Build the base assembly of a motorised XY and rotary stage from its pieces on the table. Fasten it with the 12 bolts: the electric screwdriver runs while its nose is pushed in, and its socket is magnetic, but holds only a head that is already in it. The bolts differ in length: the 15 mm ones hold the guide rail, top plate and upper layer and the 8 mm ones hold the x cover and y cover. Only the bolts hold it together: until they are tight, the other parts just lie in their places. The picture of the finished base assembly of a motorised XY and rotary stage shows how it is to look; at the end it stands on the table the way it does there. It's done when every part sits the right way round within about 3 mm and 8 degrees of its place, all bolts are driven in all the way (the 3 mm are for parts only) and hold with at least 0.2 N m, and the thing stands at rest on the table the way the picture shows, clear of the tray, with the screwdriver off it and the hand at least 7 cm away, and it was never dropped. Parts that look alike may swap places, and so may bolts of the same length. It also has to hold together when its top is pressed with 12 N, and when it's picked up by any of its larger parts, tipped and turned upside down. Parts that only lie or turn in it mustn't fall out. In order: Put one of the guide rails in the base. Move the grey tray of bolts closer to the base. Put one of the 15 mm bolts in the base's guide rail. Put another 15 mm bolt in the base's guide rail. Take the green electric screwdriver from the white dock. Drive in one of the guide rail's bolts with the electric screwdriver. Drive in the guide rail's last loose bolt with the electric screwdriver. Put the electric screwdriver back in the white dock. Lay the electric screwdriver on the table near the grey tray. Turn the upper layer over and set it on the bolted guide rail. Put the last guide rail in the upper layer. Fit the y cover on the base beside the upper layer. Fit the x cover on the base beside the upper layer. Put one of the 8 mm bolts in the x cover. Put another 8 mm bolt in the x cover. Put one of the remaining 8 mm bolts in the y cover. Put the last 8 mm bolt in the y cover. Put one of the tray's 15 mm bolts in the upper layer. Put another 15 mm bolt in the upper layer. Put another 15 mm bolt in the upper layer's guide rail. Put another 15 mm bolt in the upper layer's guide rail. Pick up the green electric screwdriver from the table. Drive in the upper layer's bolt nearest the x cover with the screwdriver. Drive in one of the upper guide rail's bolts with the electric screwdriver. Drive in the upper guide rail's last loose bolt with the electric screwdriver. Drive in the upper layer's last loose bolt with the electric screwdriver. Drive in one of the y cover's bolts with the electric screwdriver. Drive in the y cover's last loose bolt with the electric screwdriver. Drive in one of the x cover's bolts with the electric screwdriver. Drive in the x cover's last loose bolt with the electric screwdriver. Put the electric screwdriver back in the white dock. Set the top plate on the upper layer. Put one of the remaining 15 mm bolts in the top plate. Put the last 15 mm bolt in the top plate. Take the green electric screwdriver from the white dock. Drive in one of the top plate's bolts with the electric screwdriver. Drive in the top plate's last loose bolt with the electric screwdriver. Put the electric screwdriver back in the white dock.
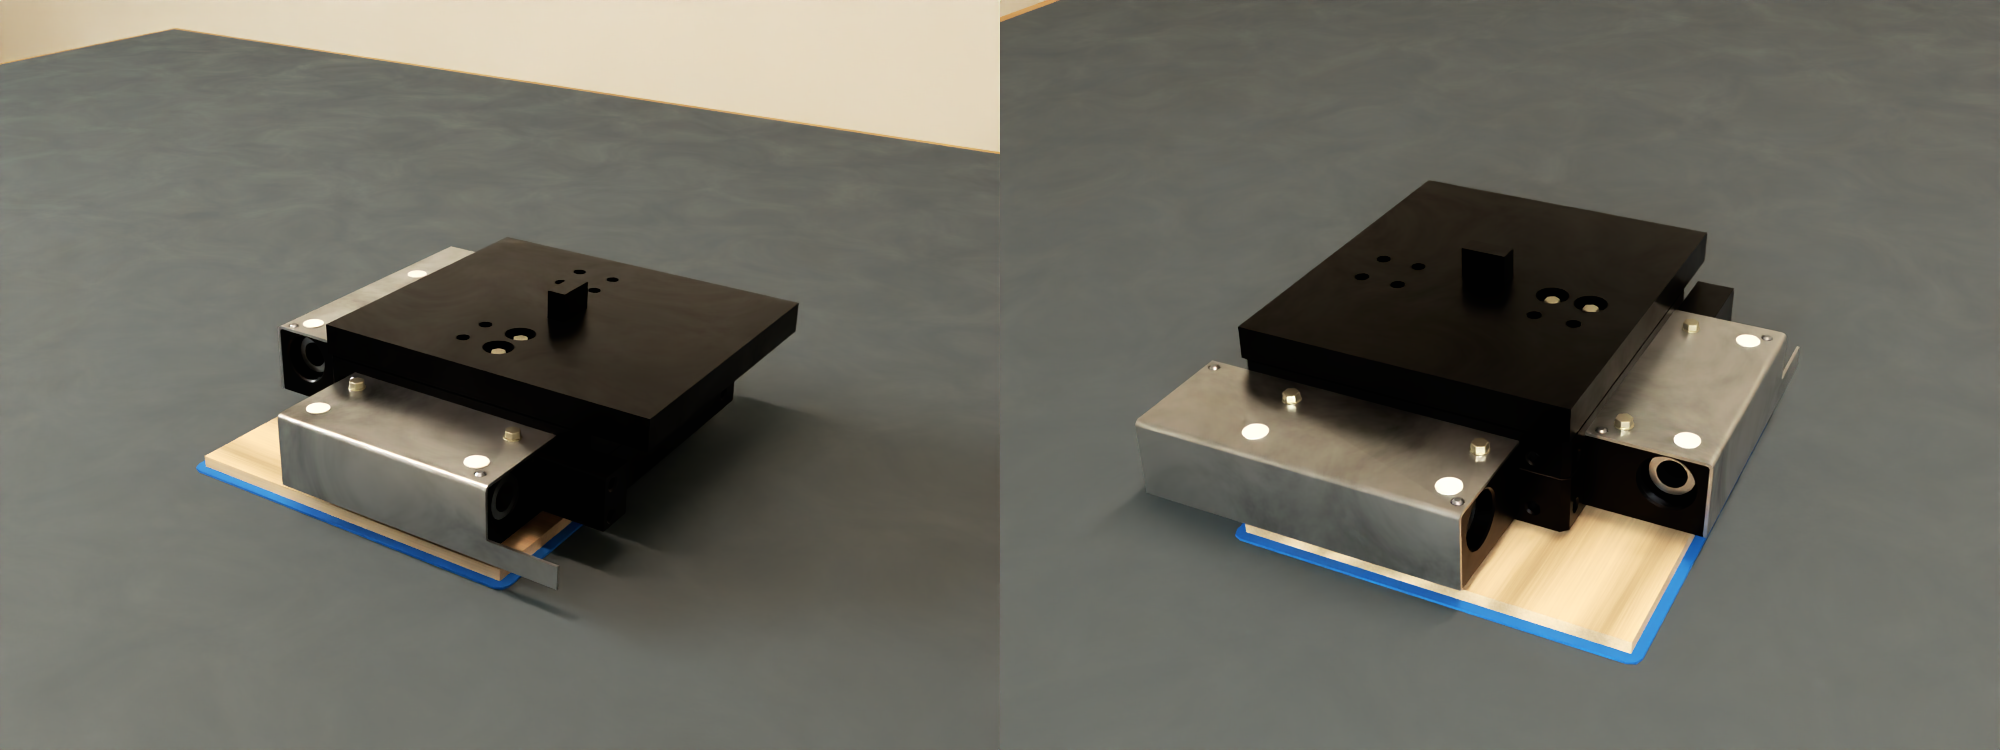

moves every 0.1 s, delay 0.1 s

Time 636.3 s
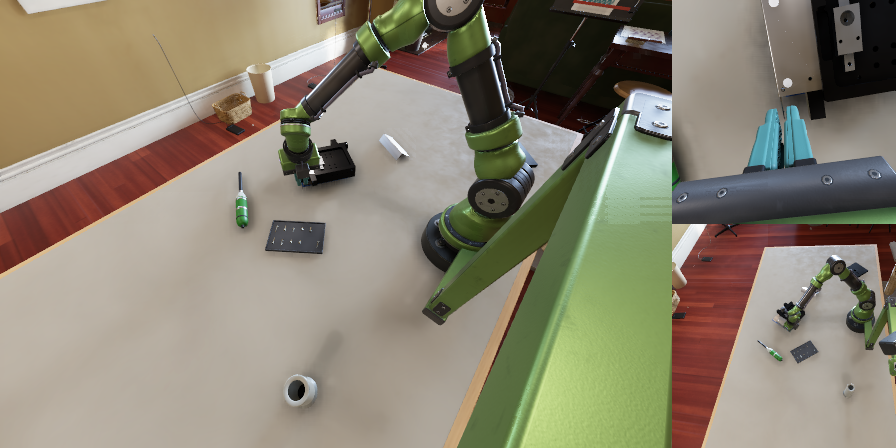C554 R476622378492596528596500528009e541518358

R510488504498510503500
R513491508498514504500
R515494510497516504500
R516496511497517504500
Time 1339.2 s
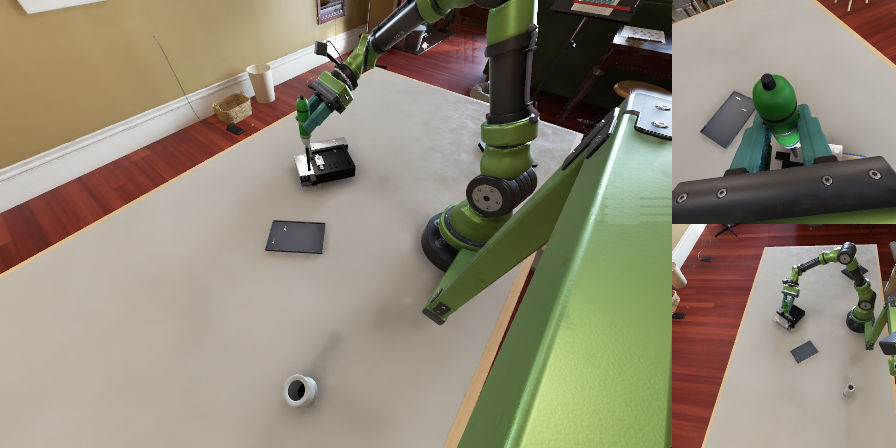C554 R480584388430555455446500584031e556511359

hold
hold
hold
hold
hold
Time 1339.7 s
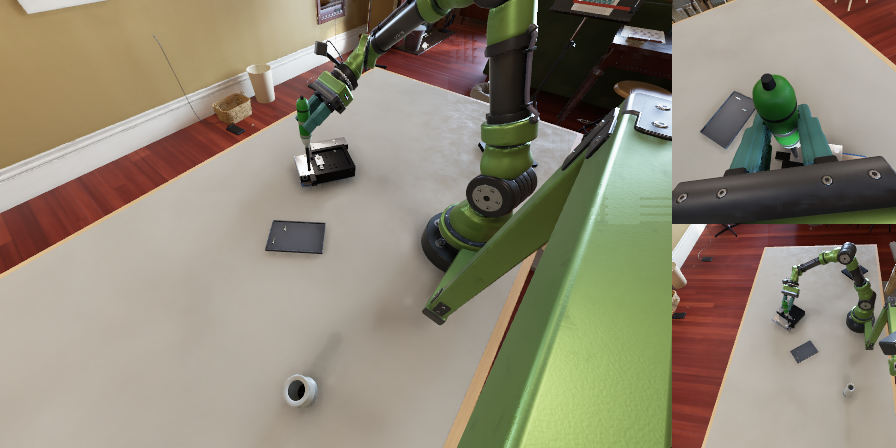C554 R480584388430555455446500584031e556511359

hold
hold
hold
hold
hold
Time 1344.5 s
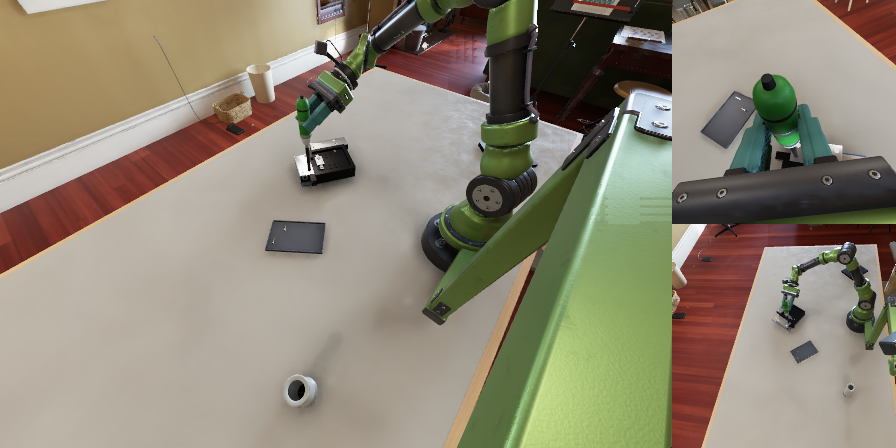C554 R480584388430555455446500584031e556511359

hold
hold
hold
hold
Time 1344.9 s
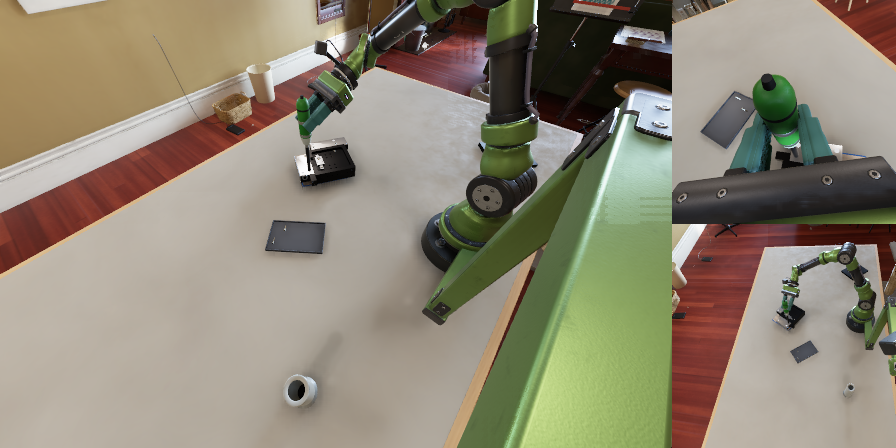C554 R480584388430555455446500584031e556511359

hold
hold
hold
hold
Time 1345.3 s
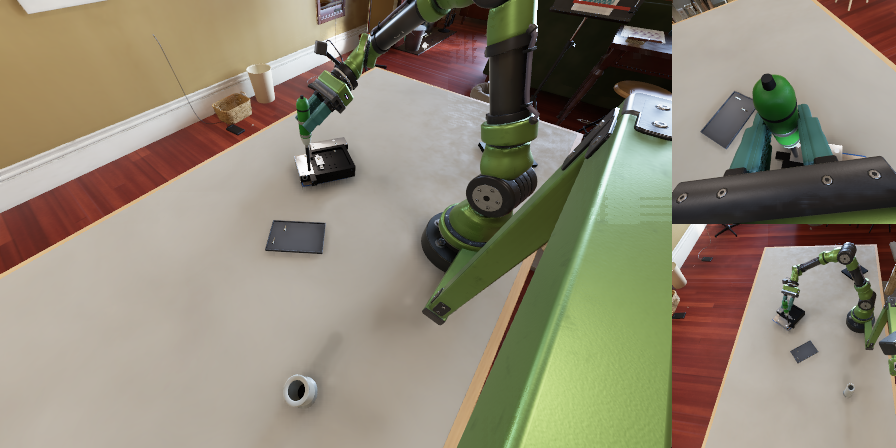C554 R480584388430555455446500584031e556511359

hold
hold
hold
hold
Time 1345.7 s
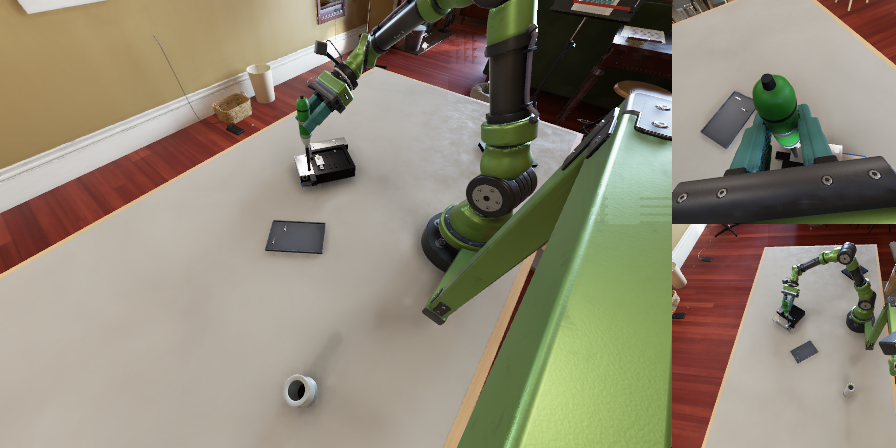C554 R480584388430555455446500584031e556511359

hold
hold
hold
hold
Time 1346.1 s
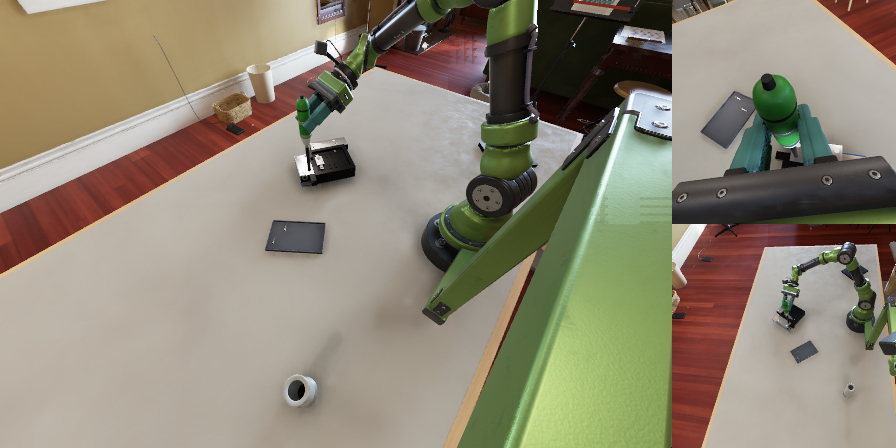C554 R480584388430555455446500584031e556511359

hold
hold
hold
hold
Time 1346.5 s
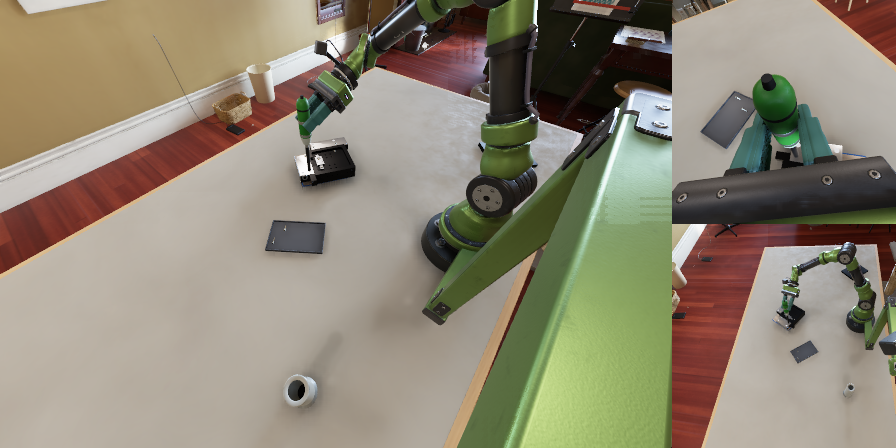C554 R480584388430555455446500584031e556511359

hold
hold
hold
hold
hold
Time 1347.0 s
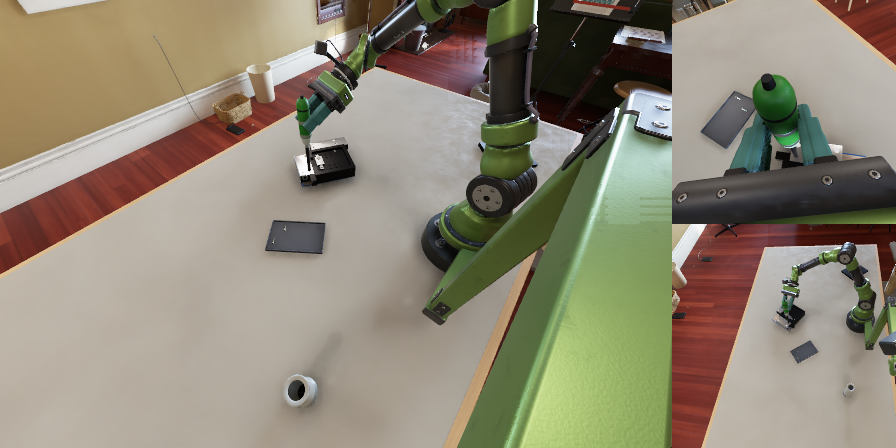C554 R480584388430555455446500584031e556511359

hold
hold
hold
hold
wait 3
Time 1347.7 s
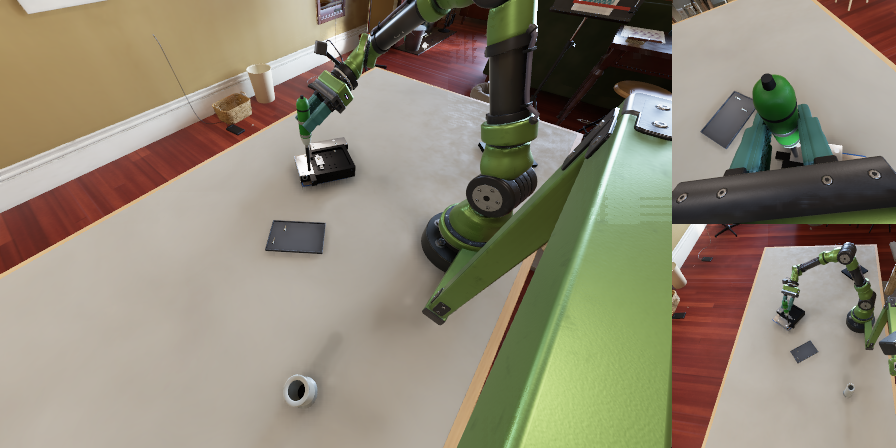C554 R480584388430555455446500584031e556511359

hold
hold
hold
hold
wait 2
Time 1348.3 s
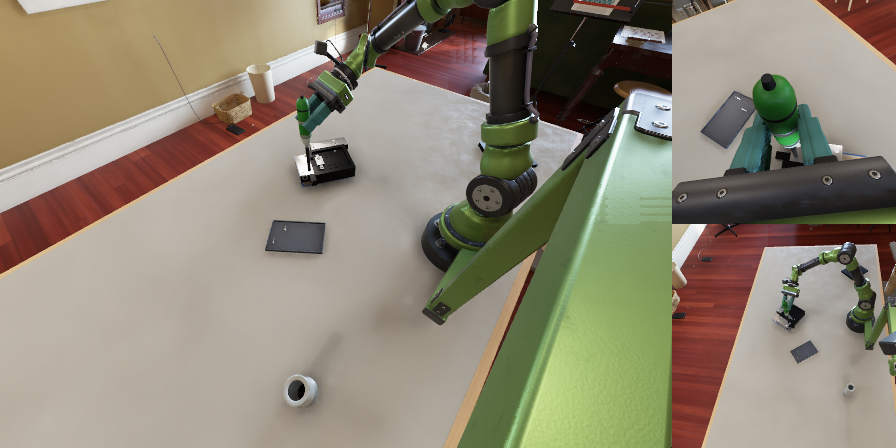C554 R480584388430555455446500584031e556511359

hold
hold
hold
hold
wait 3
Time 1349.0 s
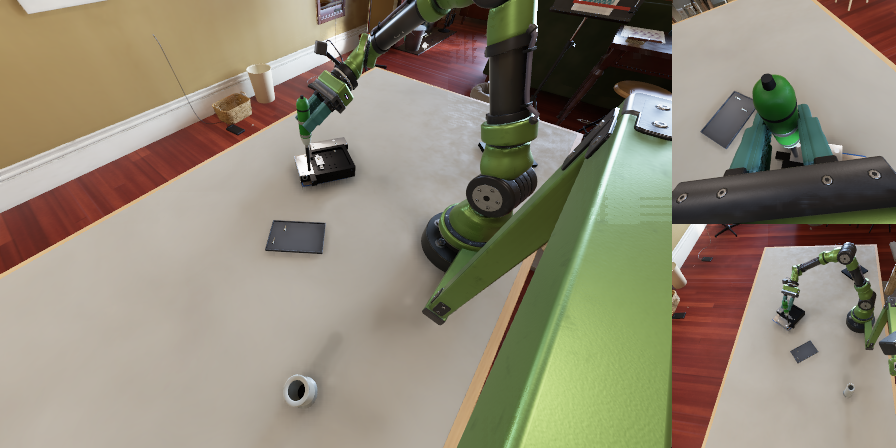C554 R480584388430555455446500584031e556511359

hold
hold
hold
hold
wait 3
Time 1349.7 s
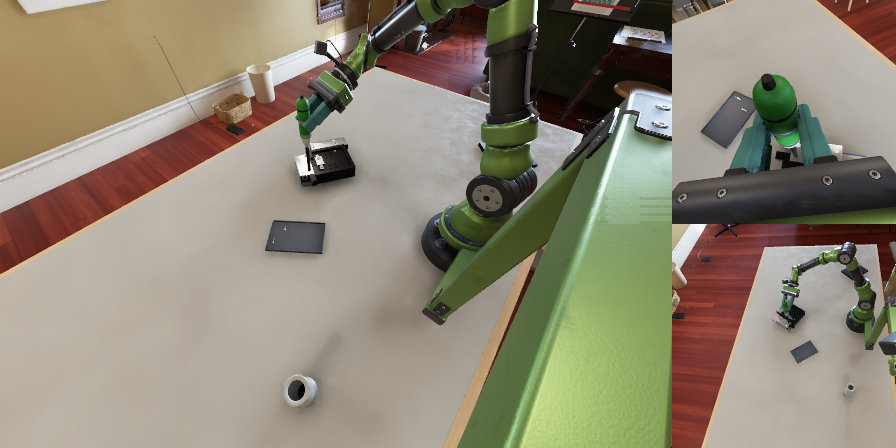C554 R480584388430555455446500584031e556511359

hold
hold
hold
hold
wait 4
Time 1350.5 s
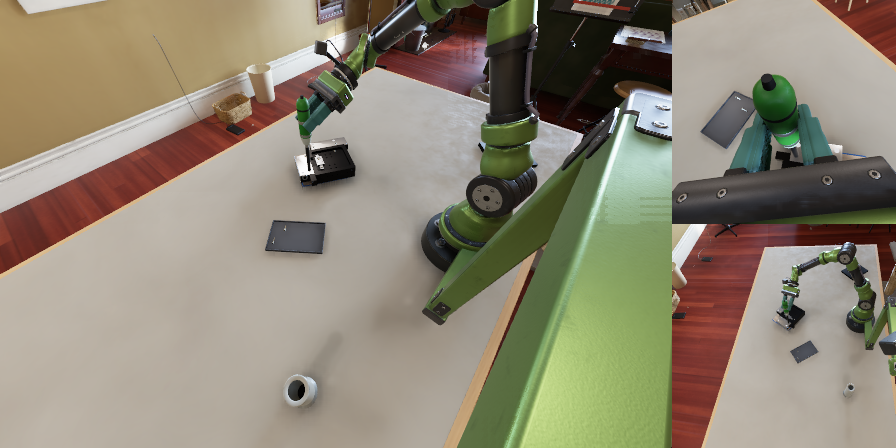C554 R480584388430555455446500584031e556511359

hold
hold
hold
hold
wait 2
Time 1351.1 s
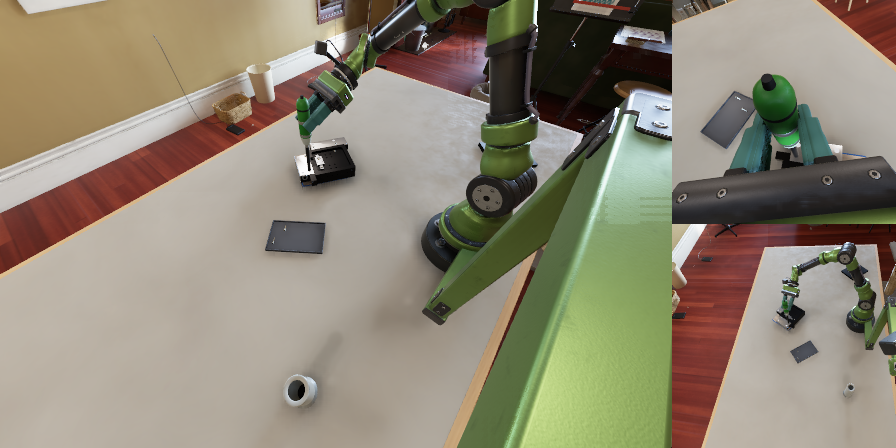C554 R480584388430555455446500584031e556511359

hold
hold
hold
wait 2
R502503501
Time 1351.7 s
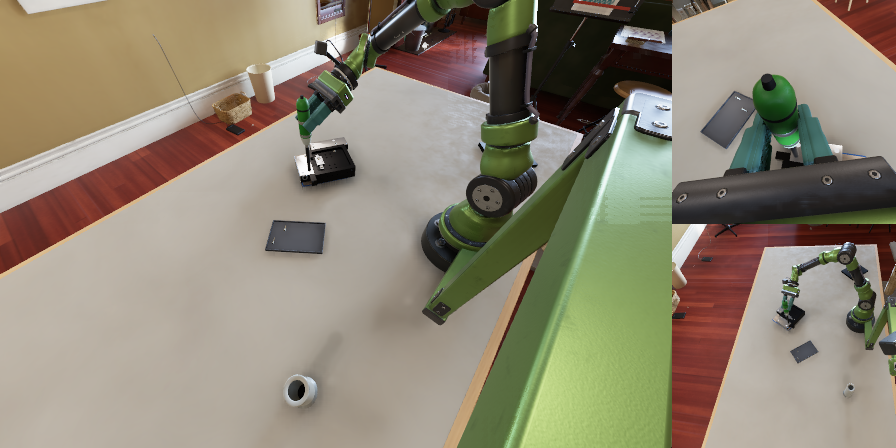C554 R480584388430555455446500584031e556511359

R502502501
hold
hold
hold
hold
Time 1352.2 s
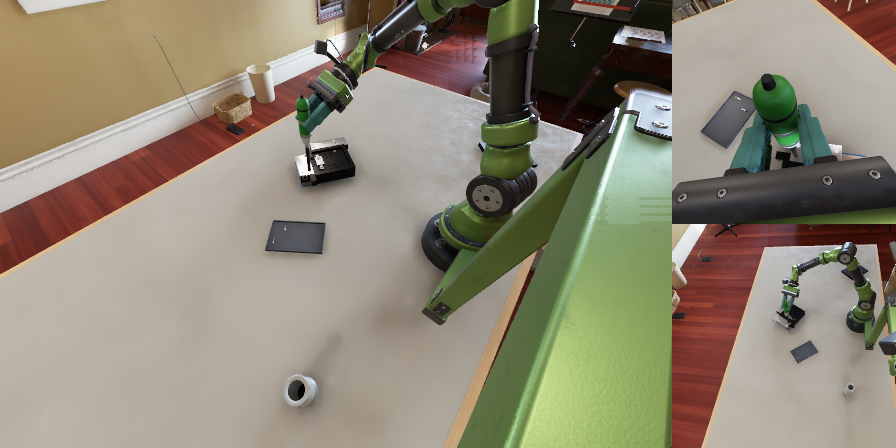C554 R480584388430555455446500584031e556511359

hold
hold
hold
hold
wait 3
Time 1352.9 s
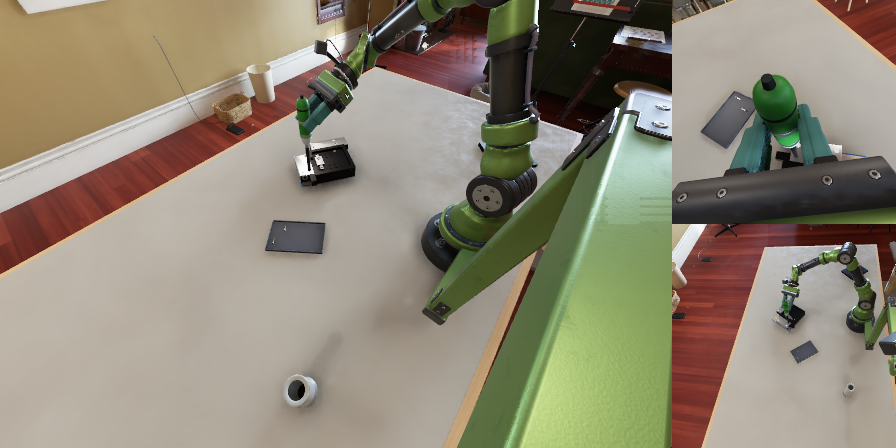C554 R480584388430555455446500584031e556511359

hold
hold
hold
hold
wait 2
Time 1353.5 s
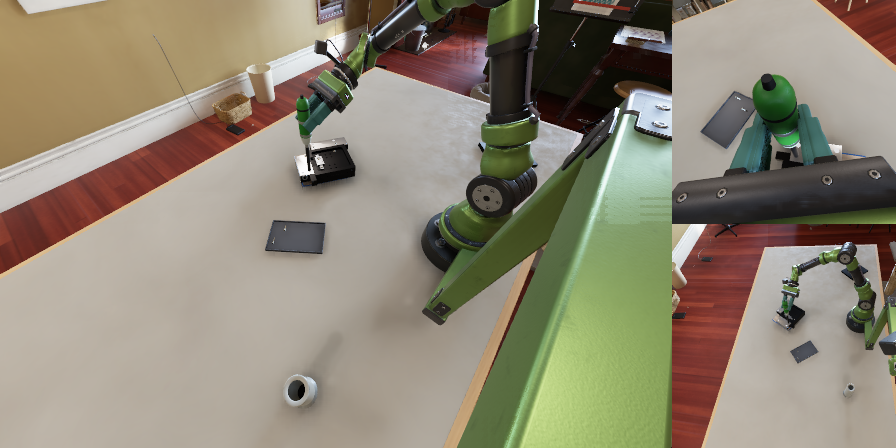C554 R480584388430555455446500584031e556511359

hold
hold
hold
hold
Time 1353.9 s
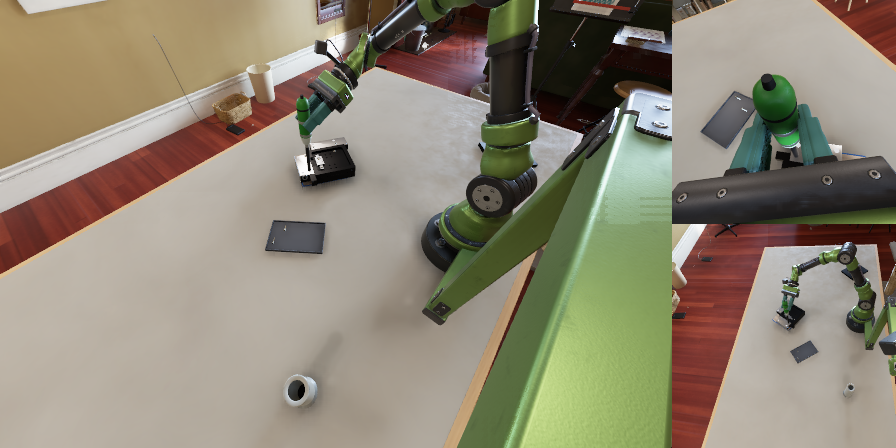C554 R480584388430555455446500584031e556511359

hold
hold
hold
hold
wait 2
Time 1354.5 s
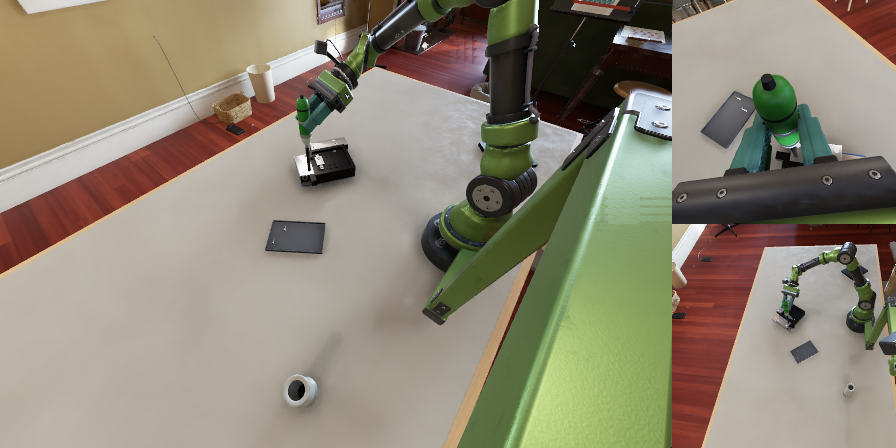C554 R480584388430555455446500584031e556511359

hold
hold
hold
hold
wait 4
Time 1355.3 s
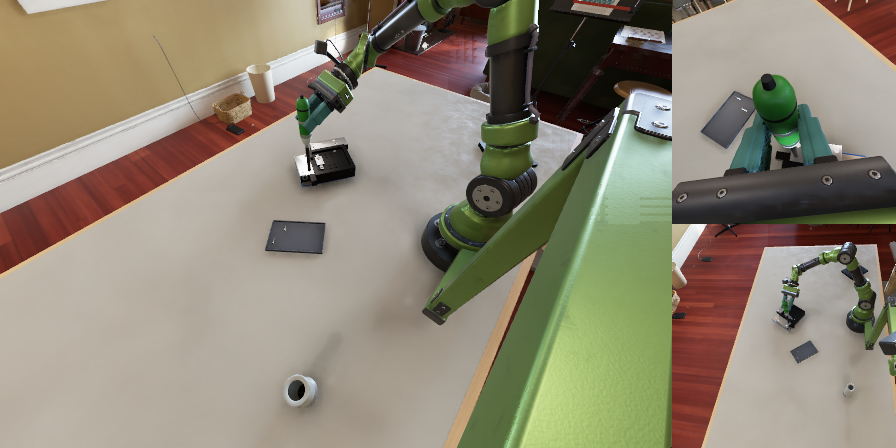C554 R480584388430555455446500584031e556511359

hold
hold
hold
hold
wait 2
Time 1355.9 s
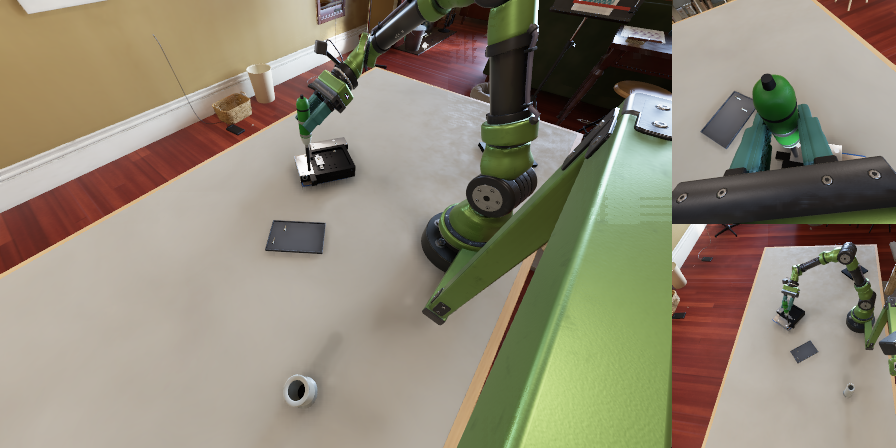C554 R480584388430555455446500584031e556511359

hold
hold
hold
hold
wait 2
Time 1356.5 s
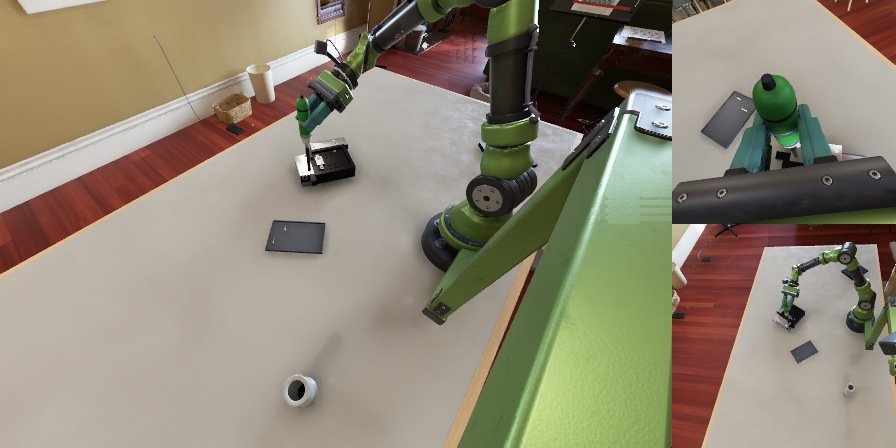C554 R480584388430555455446500584031e556511359

hold
hold
hold
hold
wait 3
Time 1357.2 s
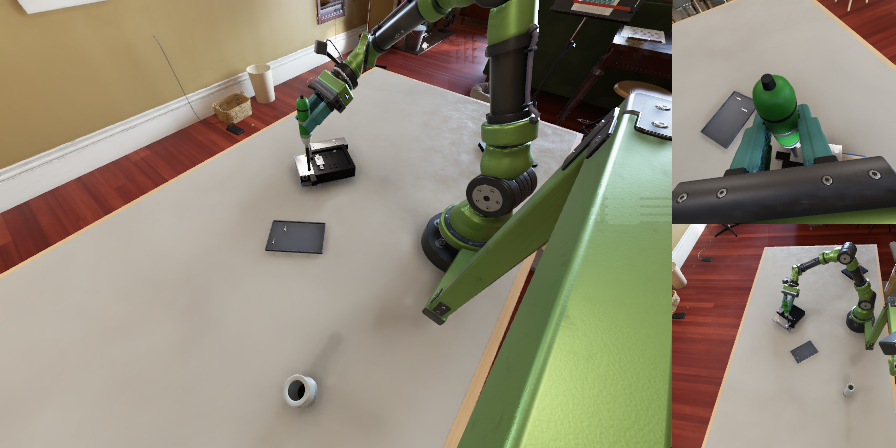C554 R480584388430555455446500584031e556511359

hold
hold
hold
hold
hold
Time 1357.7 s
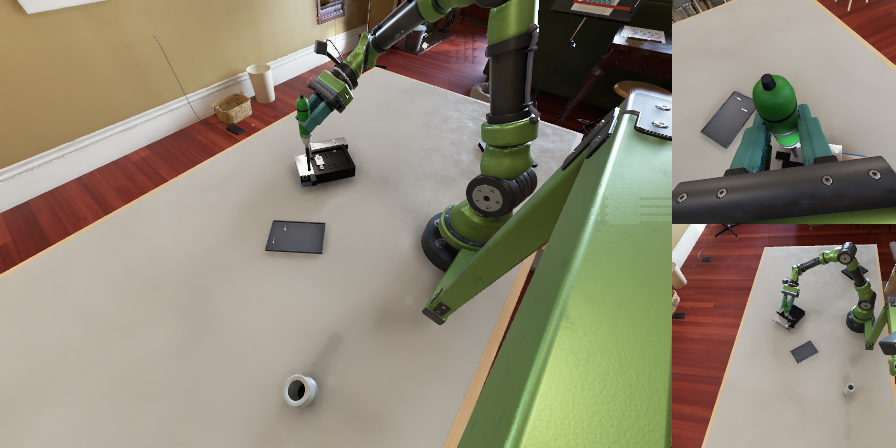C554 R480584388430555455446500584031e556511359

hold
hold
hold
hold
hold
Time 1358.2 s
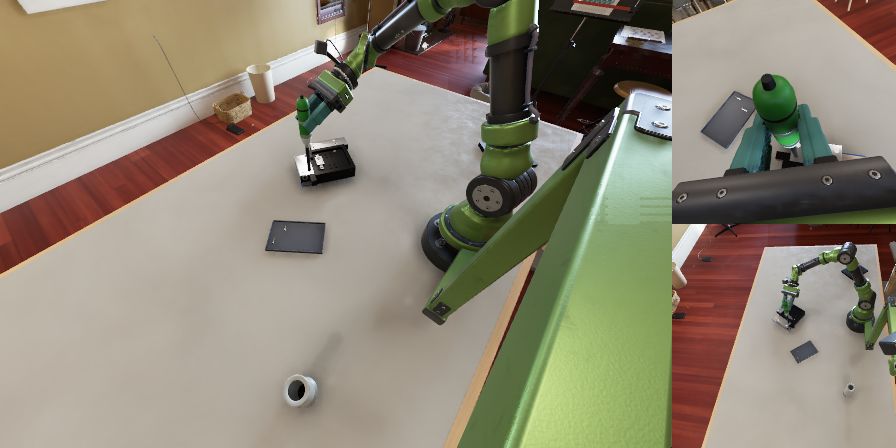C554 R480584388430555455446500584031e556511359

hold
hold
hold
hold
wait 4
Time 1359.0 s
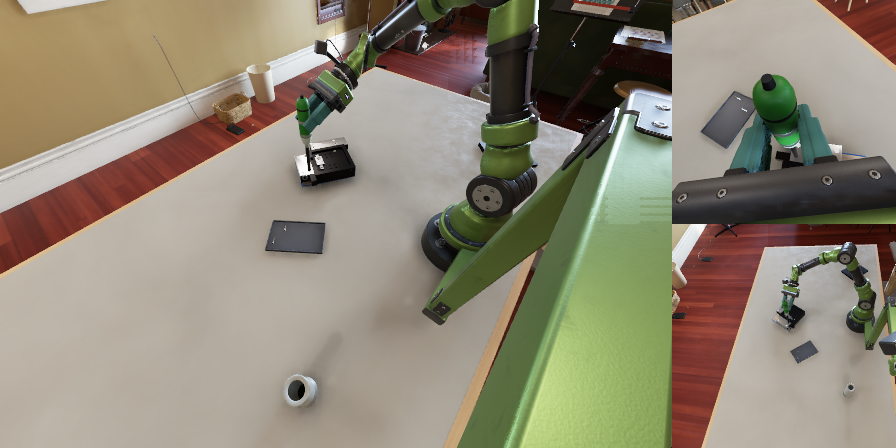C554 R480584388430555455446500584031e556511359

hold
hold
hold
hold
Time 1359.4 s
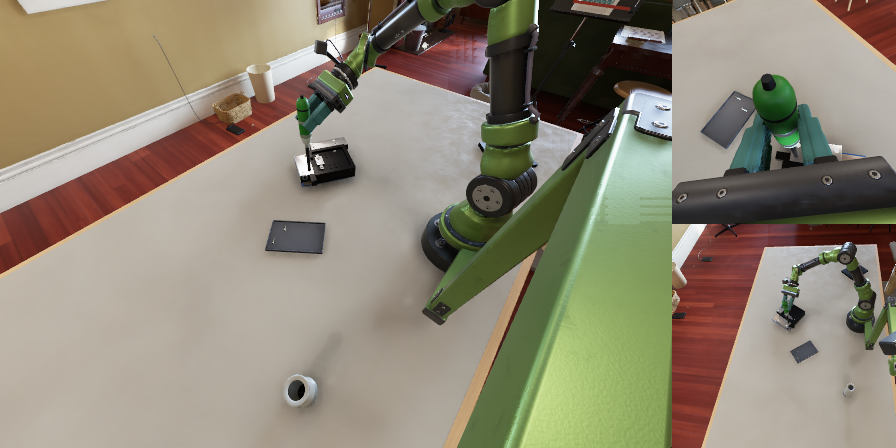C554 R480584388430555455446500584031e556511359

hold
hold
hold
hold
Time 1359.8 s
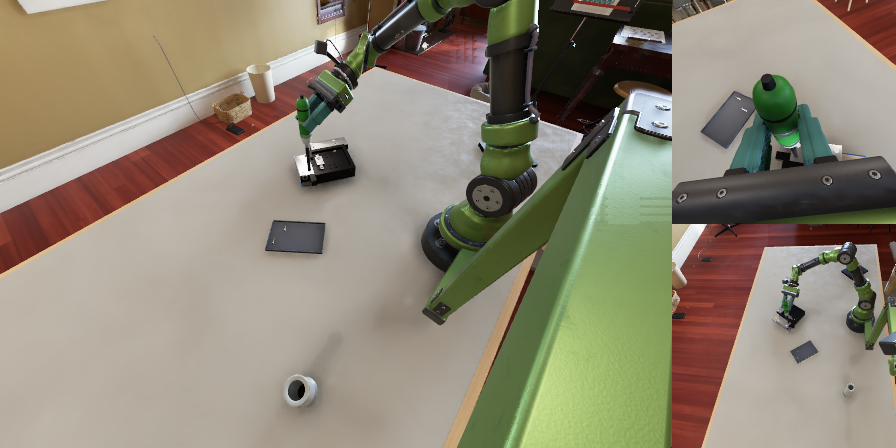C554 R480584388430555455446500584031e556511359

hold
hold
hold
hold
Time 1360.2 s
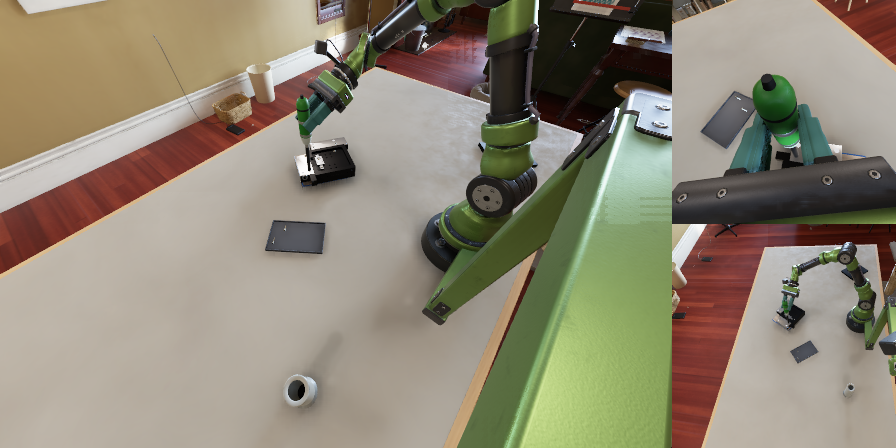C554 R480584388430555455446500584031e556511359

hold
hold
hold
hold
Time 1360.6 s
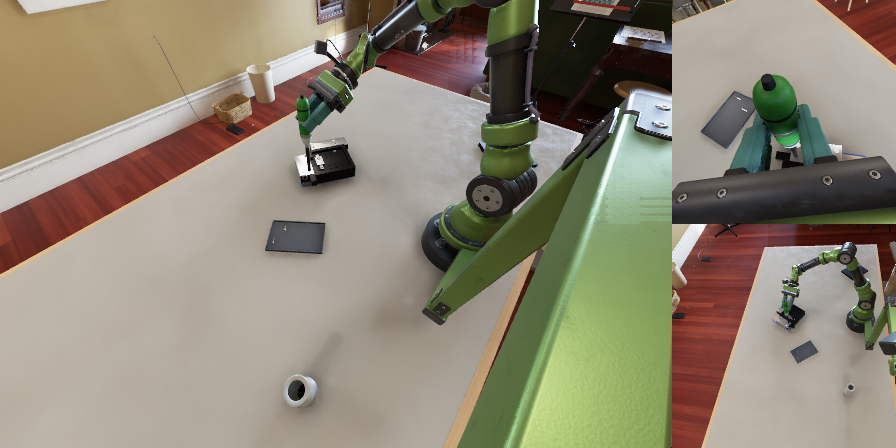C554 R480584388430555455446500584031e556511359

hold
hold
hold
hold
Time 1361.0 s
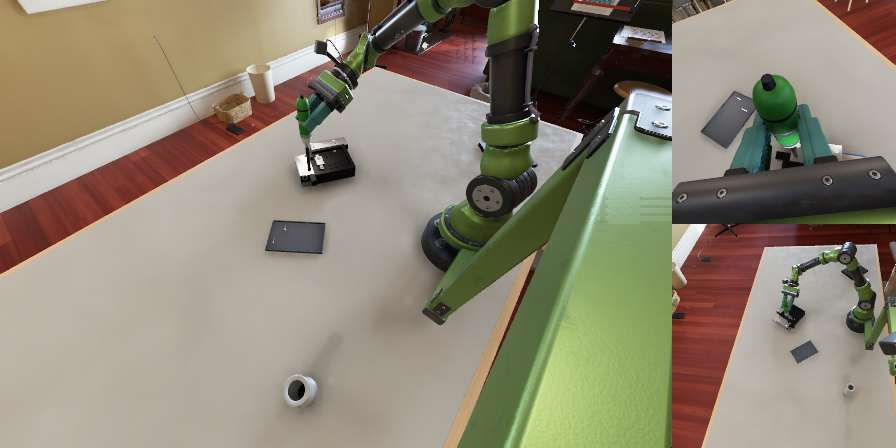C554 R480584388430555455446500584031e556511359

R501502501
R501500501
hold
hold
